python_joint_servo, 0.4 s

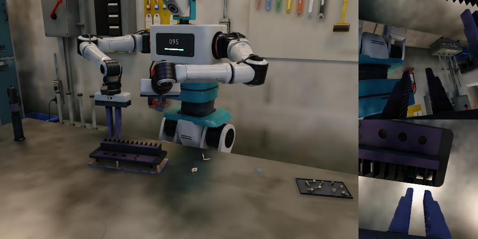R joints 90 19 -102 89 -90 79 50, 467 -58 82, -1 -1 -100, 35 -94 1, 19. L joints 75 40 -76 81 -43 94 87, 391 88 219, -57 -63 -53, 72 -69 5, 28. Torso joints 343. Base. Camera 1260 807 495, -78 -55 -29, -57 82 0
right.servo_j([1.573, 0.332, -1.785, 1.555, -1.564, 1.372, 0.867])
right.gripper.move(0.019)
left.servo_j([1.314, 0.695, -1.333, 1.406, -0.759, 1.636, 1.511])
left.gripper.move(0.028)
torso.move(0.343)
base.move(0.000, 0.000, 0.000)

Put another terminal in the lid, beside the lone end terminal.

right.servo_j([1.620, 0.521, -1.793, 1.777, -1.571, 1.381, 0.817])
left.servo_j([1.305, 0.694, -1.337, 1.403, -0.766, 1.631, 1.501])
torso.move(0.350)
